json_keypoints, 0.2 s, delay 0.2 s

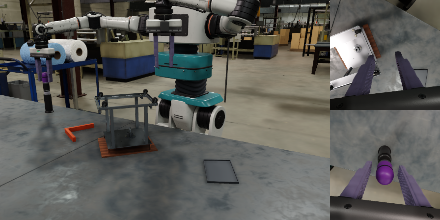R 465 -607 183, 1 0 -100, 32 -95 0, 56. L 355 142 318, -1 0 -100, -72 70 0, 44. Base. Camera 1189 857 459, -73 -62 -29, -65 76 0
{"right": {"points": [463.9, -606.4, 303.2, 452.6, -570.4, 183.0, 477.2, -642.7, 183.4]}, "left": {"points": [355.9, 142.2, 437.6, 332.4, 164.7, 317.7, 378.2, 120.2, 317.4]}, "base": [0.0, 0.0, 0.000]}

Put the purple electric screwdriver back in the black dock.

{"right": {"points": [465.4, -607.0, 363.2, 453.6, -570.2, 243.3, 478.2, -642.6, 243.1]}, "base": [-0.2, 0.0, 0.000]}
